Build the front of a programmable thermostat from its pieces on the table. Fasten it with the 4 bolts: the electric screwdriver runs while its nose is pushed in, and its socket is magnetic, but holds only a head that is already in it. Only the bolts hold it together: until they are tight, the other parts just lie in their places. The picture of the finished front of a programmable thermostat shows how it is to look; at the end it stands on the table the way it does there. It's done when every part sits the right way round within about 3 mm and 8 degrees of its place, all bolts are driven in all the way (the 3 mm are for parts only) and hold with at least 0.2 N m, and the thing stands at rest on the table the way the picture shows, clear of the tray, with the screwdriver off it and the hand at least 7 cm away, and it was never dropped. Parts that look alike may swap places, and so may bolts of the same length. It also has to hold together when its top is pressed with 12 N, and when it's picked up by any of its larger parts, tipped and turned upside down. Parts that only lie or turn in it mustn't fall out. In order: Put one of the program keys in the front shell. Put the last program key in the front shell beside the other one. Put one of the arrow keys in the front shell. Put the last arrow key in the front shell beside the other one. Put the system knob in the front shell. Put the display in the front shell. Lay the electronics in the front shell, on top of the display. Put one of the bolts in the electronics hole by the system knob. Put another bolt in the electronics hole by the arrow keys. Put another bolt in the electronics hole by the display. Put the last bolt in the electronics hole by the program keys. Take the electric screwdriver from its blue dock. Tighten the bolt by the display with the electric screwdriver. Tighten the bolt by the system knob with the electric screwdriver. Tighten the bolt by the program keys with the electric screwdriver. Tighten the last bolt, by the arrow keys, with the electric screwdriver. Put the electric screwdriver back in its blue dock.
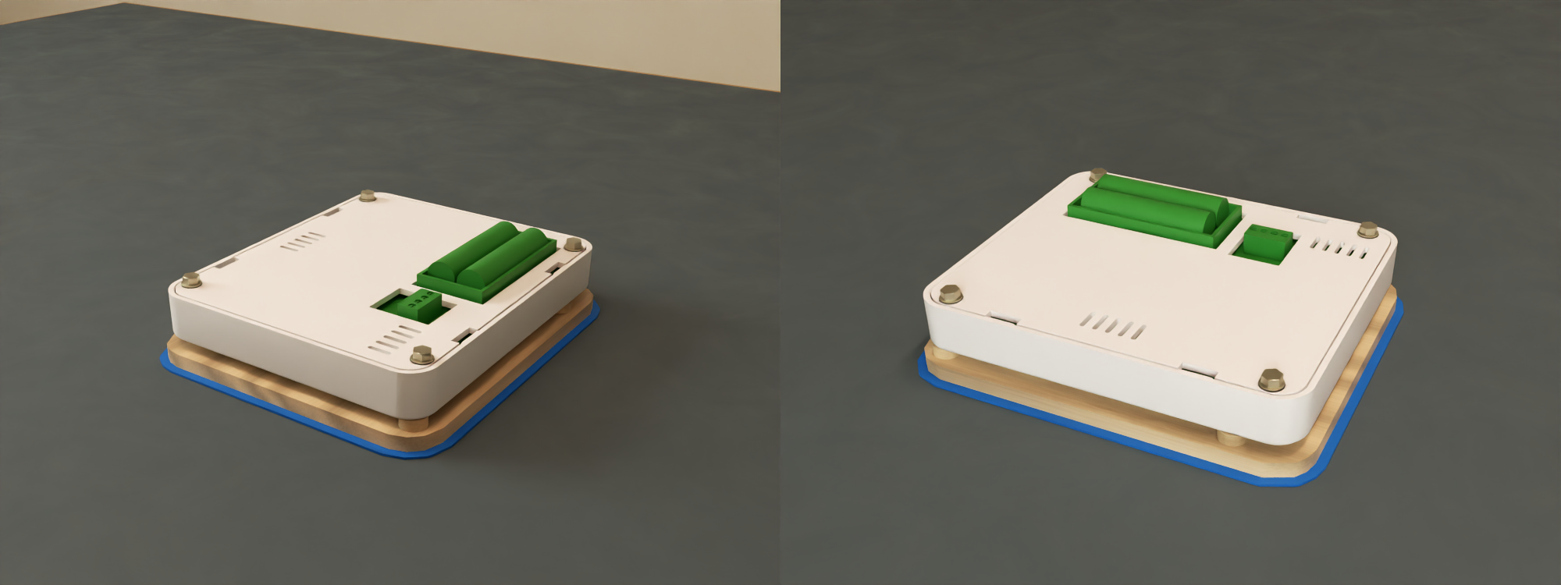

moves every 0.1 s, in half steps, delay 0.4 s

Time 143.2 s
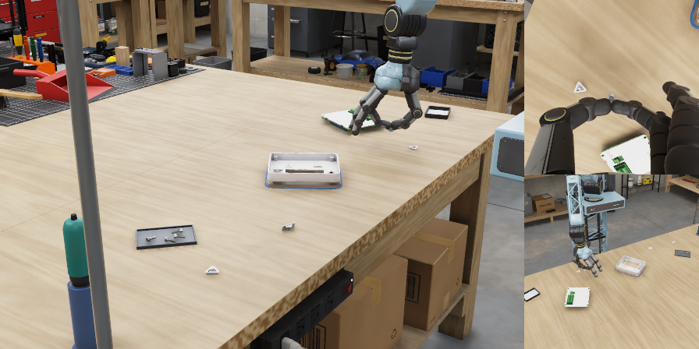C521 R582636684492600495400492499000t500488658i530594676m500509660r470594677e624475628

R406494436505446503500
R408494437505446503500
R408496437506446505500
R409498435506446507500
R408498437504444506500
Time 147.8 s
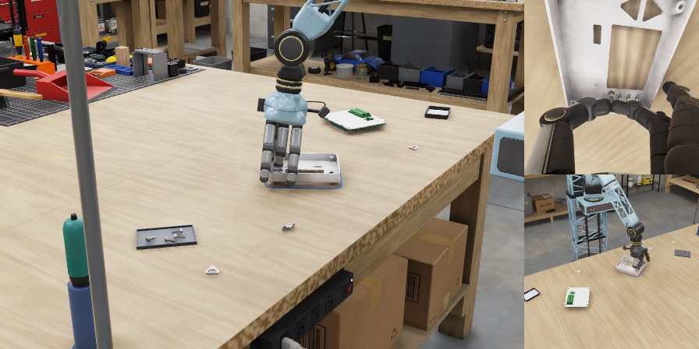C521 R509642635486599494499494400000t500488658i530594676m500509660r470594677e592486623

R503502499
R504502500
R504500500
R503502499500500496500
R501502498500500487500
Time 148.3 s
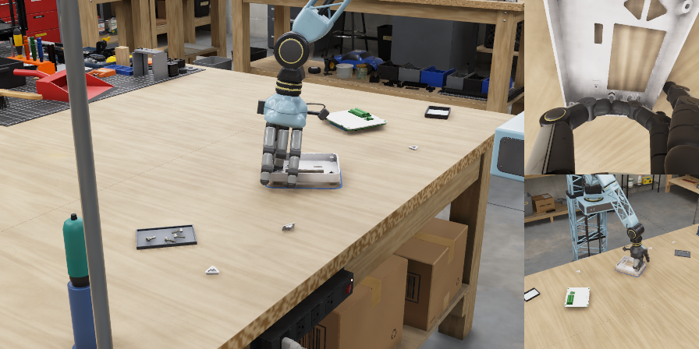C521 R509644635486599494500494400000t500488658i530594676m500509660r470594677e592487624

R498504499500500480500
R496504500500500476500
R496504500500500480500e457514480
R496502500501500485500
R498502499501500489500
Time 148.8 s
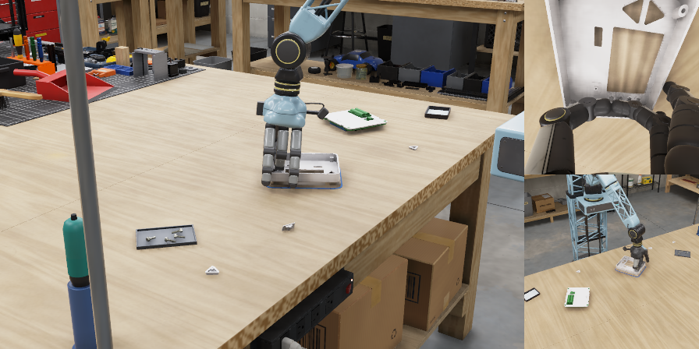C521 R509644635490599494500494400000t500488658i530594676m500509660r470594677e591487623

R498502499501500494500
R499502502502500496500
hold
R500500500
hold
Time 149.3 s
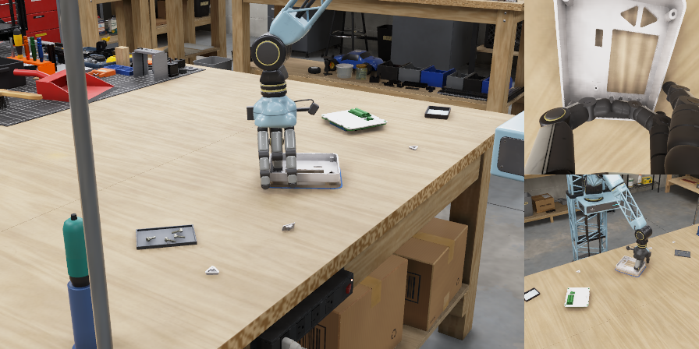C521 R509645635505600494499494400000t500488658i530594676m500509660r470594677e582491620

hold
hold
hold
hold
hold
hold
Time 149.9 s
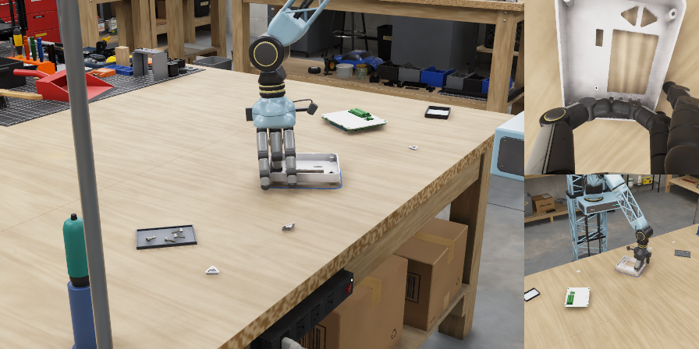C521 R509645635507600495499495400000t500488658i530594676m500509660r470594677e581491619

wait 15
Rm500496498
Rt500501500m500499500
Rt500499500m500501500
hold
Rt500497500i500513493m500503500r500514493
Rt500498500i500517491r500517491
Rm500503500r500517490
Ri500510494r500510494
Rm500502501
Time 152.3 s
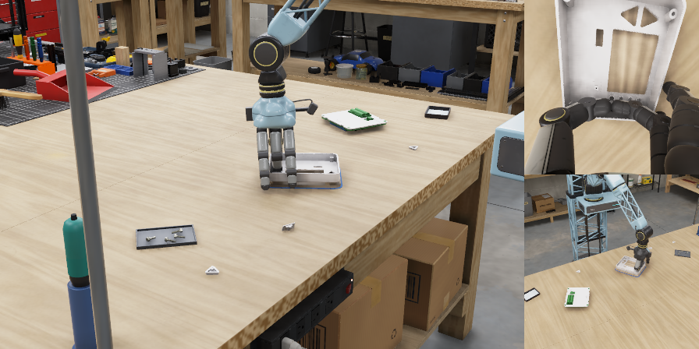C521 R509645635507600495499495400000t500488658i530594676m500509660r470594677e581491619

Rm500502501
Ri500502499r500501499
Rr500502498
Rr500503498
R500494500r500503498
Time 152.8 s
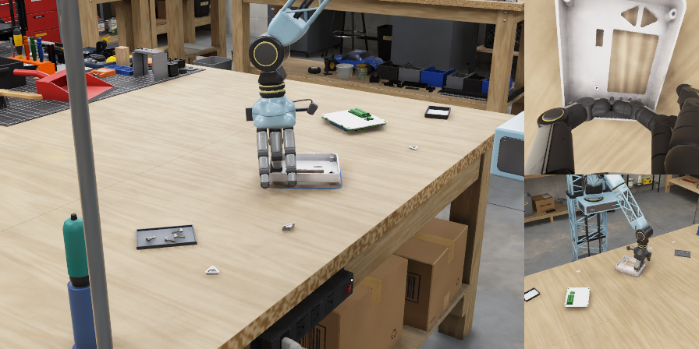C521 R509645635507600495499495400002t500486658i530612666m500512659r470615665e581491619

R500486500m500502502r500503498
R500476500i500502499m500501501r500504496
R500470500i500506496m500499500r500505496
R500472500i500507494r500508493
R500478500i500506495r500508493
